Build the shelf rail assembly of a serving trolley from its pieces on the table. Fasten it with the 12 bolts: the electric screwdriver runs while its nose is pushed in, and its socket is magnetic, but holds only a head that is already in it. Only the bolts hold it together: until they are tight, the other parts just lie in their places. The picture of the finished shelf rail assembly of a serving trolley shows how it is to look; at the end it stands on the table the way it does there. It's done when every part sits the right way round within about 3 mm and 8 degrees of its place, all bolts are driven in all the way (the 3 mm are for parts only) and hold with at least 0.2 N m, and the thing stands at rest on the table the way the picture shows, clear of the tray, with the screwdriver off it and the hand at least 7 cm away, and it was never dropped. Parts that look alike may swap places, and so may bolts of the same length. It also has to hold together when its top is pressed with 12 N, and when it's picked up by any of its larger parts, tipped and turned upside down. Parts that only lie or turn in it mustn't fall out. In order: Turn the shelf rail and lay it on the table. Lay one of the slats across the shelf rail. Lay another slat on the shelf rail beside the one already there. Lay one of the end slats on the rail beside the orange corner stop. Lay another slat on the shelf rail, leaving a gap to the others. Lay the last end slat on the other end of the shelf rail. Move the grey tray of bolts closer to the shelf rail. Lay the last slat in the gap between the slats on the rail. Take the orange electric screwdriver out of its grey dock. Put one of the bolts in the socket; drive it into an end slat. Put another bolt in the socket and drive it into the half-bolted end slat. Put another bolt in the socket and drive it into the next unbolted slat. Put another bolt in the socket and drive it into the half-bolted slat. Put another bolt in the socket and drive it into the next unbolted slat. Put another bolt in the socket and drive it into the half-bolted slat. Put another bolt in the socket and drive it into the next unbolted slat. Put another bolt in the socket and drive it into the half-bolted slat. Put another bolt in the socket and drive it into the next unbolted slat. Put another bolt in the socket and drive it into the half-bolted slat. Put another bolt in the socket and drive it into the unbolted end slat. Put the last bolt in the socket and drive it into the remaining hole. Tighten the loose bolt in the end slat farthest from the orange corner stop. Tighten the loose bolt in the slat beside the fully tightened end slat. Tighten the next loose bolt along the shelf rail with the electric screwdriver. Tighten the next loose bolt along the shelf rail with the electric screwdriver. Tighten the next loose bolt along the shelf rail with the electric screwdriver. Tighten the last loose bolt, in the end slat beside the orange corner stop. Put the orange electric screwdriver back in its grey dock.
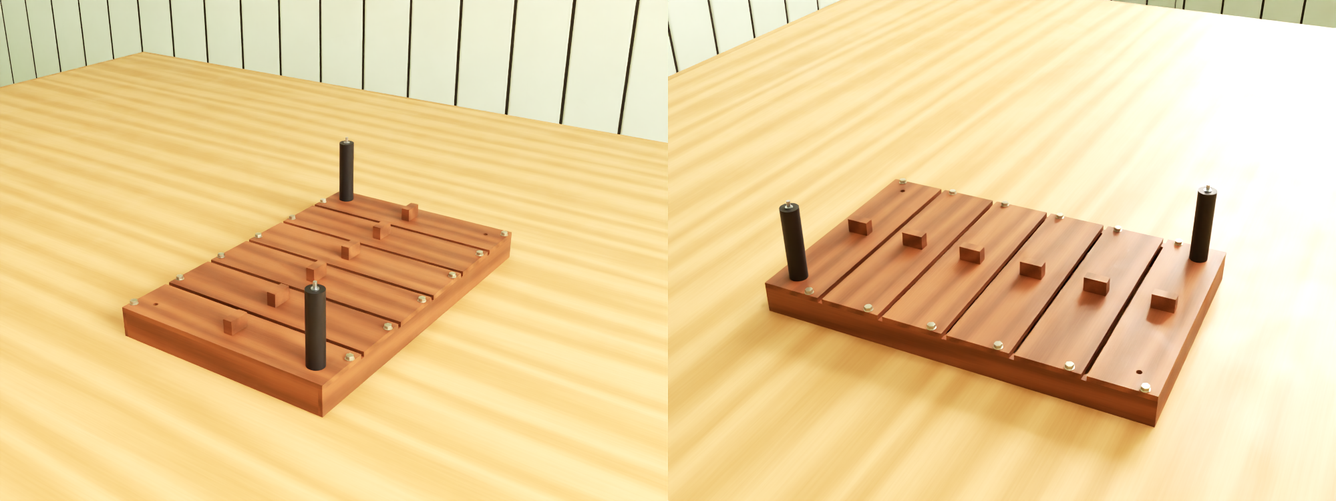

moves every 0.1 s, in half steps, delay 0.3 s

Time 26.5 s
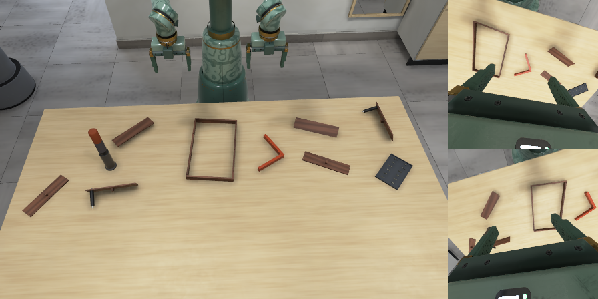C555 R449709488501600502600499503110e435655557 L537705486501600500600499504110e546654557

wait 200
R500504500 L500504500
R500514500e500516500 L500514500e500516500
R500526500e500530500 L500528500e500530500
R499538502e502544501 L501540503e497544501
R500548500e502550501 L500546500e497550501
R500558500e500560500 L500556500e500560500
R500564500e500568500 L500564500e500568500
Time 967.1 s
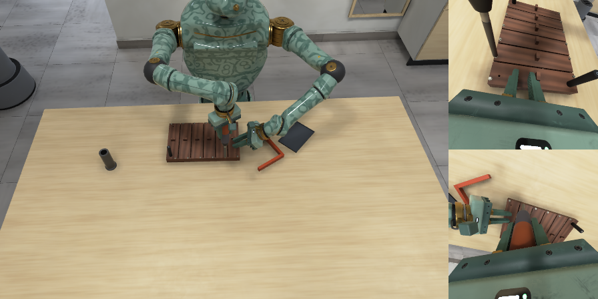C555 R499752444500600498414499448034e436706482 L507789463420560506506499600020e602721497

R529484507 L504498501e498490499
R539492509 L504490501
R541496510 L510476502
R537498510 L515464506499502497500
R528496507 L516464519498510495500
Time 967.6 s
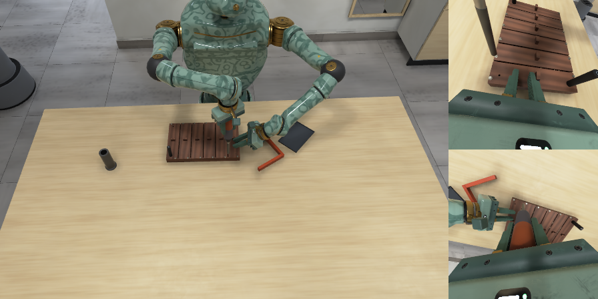C555 R504747445500600498414499448034e440702483 L507788463420560506506499600020e602721497

R518496503 L511472537498516488500
L501484556498524484500
L490496569497530481500
L484508562498528482500
L485516548499520487500e467474485
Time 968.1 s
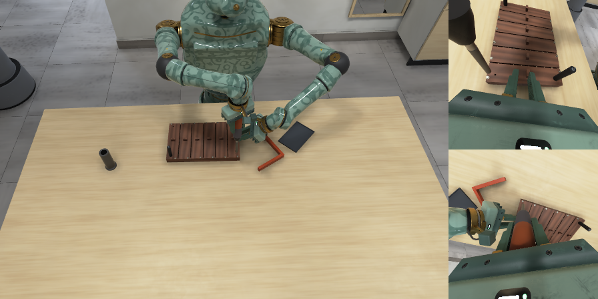C555 R511747447499600498414499448034e448702484 L511781468424565511514500599020e604713499

L487520527498510493500
L490522515499504497500
L493518506
L497510503
L499504502
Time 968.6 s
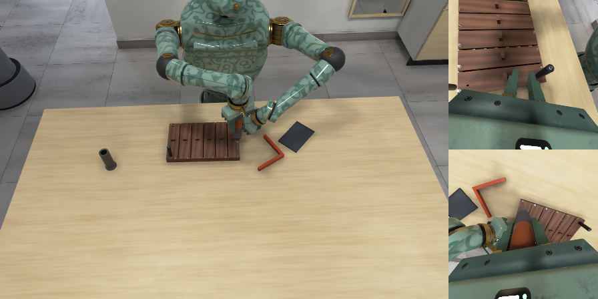C555 R511747447500600498414499448034e448702484 L508784480435573522532499595020e598706496

hold
hold
hold
hold
hold
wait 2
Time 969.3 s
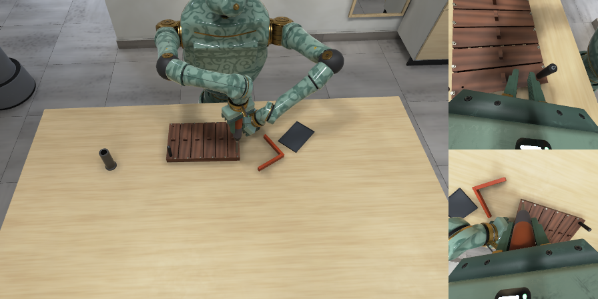C555 R511747446500600498414499448034e448702484 L507787481435573522532499595020e596707495

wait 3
R502500501
R503506497
R502512494
R503516493
R504514495
R503512499
R501510503e500516496
R499506502
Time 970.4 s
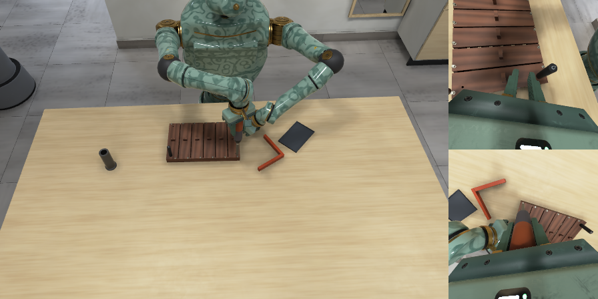C555 R512750445500600498414499448034e449704483 L507787481435573522532499595020e597707495

R499502502
R499506502
R499508502
R500510500
hold
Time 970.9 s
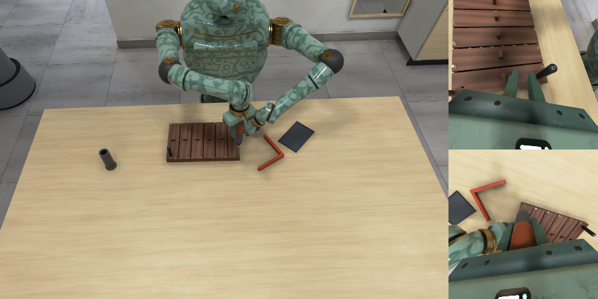C555 R512753445500600498414499448034e449706483 L507787481435573522532499595020e597707495

R500506500
R500508500
R500512500
R500512500
hold
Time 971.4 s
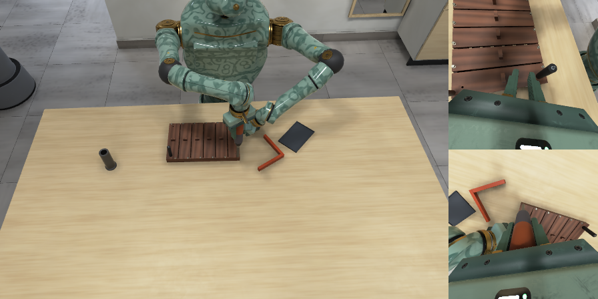C555 R512754445500600498414499448034e449707483 L507787481435573522532500595020e597707495

R500512500
hold
hold
hold
hold
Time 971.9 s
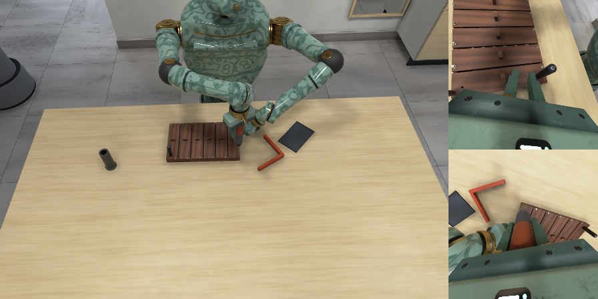C555 R512754445500600498414499448034e449707483 L507787481435573522532500595020e597707495

hold
hold
hold
R500510500
hold
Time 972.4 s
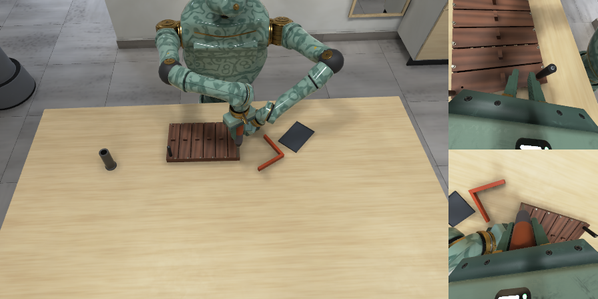C555 R512754445500600498414499448034e449707483 L507787481435573522532500595020e597707495

R500512500
hold
hold
hold
hold
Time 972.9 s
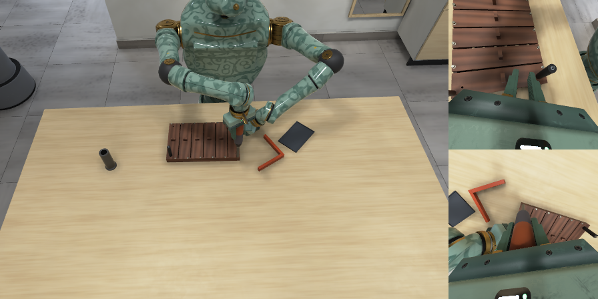C555 R512754445500600498414499448034e449708483 L507786481435573522532500595020e597707495

hold
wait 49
R500510500 L500502500
L500504500
R500508500 L500508500
R498506499 L500512500
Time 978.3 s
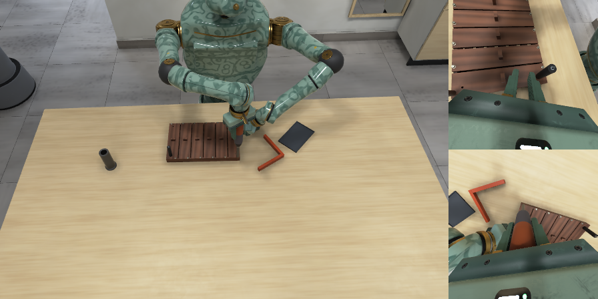C555 R512754445500600498414499448034e449708483 L507786481435573522532500595020e597707495

R498502499 L498514499
R498500499 L498514499
R498496499 L500510500
R498494499 L499512502
R498492499
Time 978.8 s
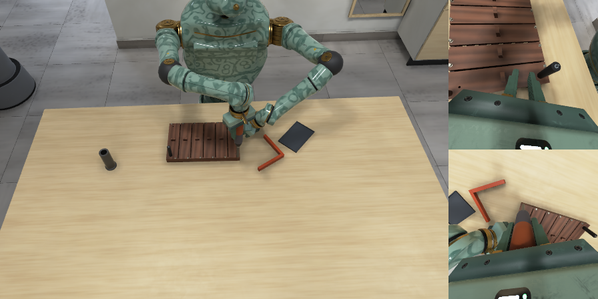C555 R512754445500600498414499448034e449707483 L507789481435573522532500595020e596709494

R500486500 L499512502501500498500
R497476501
R496472500
R487468499500504500500
R472462500500510500500 L499510502
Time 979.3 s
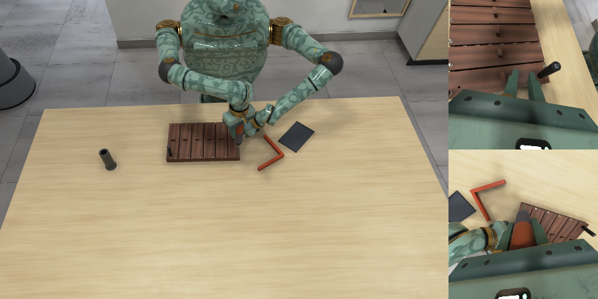C555 R512752445500600498414499448034e449706483 L507789481435572522532499595020e597710494

R450452502500516500500 L499504502
R428446502500522500500 L501494503
R417446504500526500500 L507478498
R411448508500528500500 L519460497499500497520
R409444512500528500500 L539456498498500495500
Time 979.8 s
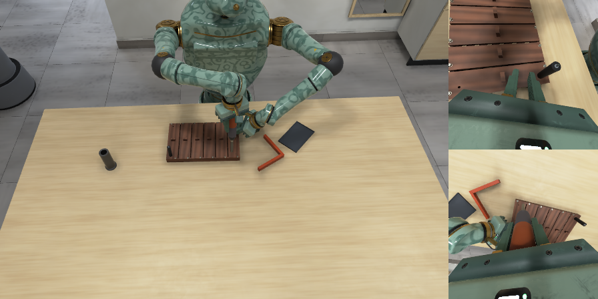C555 R504742445499600498410499456034e444701484 L507789481435573523532499595020e596710494

R407444513502530501500 L558460499495500490500
R405454512502530501500 L578470505494502483500e544470541
R401466510502530501500 L591476508494502476500e552482548
R394480508500532500500 L601482512492500471500e558490555
R390486506500534500500 L606482516491500468500e557494561
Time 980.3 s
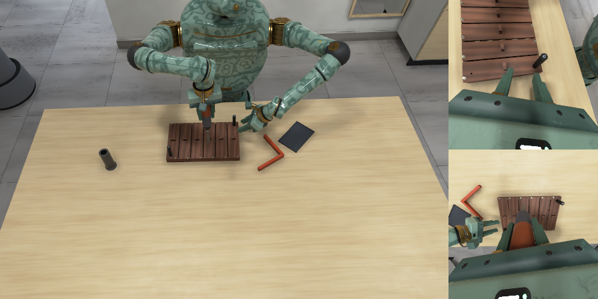C555 R480729446499600498402499481034e424693487 L517779480439577520532500595040e602702500

R389494508502534501500 L605486518491500468500e554506560
R395496504501534503500 L605486511491500468500e550514558
R396492506499532502500 L607482512491500468500e547516560
R396492513500532500500 L611482518492500467500e543522560
R396500508500534500500 L614486517492500465500e539524559
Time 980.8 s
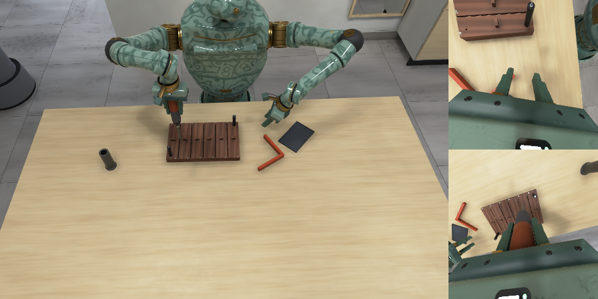C555 R452725448499600499401499510034e402693495 L544775483460591514531500595040e617700515

R399504499502534501500 L611488512492500467500
R398496503499534502500 L603482513491500468500e527512556
R395498510499534502500 L590486516492500471500
R393500505500532500500 L565490509495500479500
R393500505502532501500 L541496505497500486500e510514519
